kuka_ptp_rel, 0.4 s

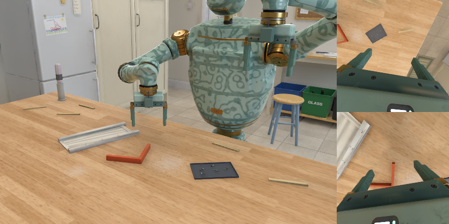R joints 74 27 -64 101 117 -134 74, 501 -119 861, -1 0 -100, -64 77 0, 110. L joints 144 50 -112 91 161 -126 83, 502 313 1126, 0 0 -100, 0 100 0, 110. Torso joints 247. Base. Camera 1326 566 1286, -77 -55 -33, -59 81 1

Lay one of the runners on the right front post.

SET_base({forward 2.4, left 30.2, turn_left 0.08})
